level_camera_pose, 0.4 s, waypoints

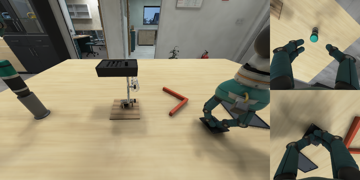R 258 249 177, -1 100 1, -73 -1 68, 0, tips 0 -9 145, 12 5 145, -12 9 147. L -371 6 239, 3 100 -1, -86 2 -51, 59, tips 0 39 146, 12 -38 146, -12 -37 146. Base. Head 0 35. Camera 287, 0 57 82, 100 0 0
R564562294499600501427499568000t500500500i500500500m500500500 L407502310503600499414502449059t500500500i500500500m500500500 B500500500 E500500

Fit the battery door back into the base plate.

R560552295500600500427500569000t500503499m500495498 Lt500501500
